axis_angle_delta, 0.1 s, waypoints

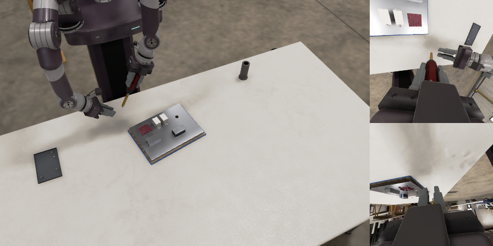R 342 -141 81, -2 69 -72, -100 -8 -5, 16. L 343 -24 212, 1 -45 -89, -2 -89 45, 30. Base. Camera 1300 -242 1193, -55 27 -79, 42 91 2

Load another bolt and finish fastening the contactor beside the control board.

right position: 0.9 -4.9 -0.2; rotation: -0.12 -0.67 0.73 30.3; gripper: 1.9
left position: 1.7 1.3 0.2; rotation: 0.78 -0.23 -0.59 8.3; gripper: 0.0
base: 0.0 0.0 0.0
